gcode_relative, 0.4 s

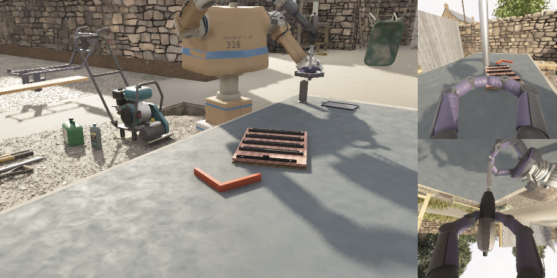R 527 -45 1120, 49 55 -68, -76 65 -2, 22, tips 0 -20 146, 0 19 144. L 534 -44 948, 59 -81 0, -81 -59 0, 0, tips 0 8 129, 0 -6 130. Base. Camera 1462 -1262 1196, -75 58 -33, 61 79 0

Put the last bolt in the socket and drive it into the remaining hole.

T1 G91 G1 X0.0 Y0.0 Z0.0 A0.0 B0.0 C0.0 S7.1
T2 G91 G1 X0.3 Y0.2 Z11.4
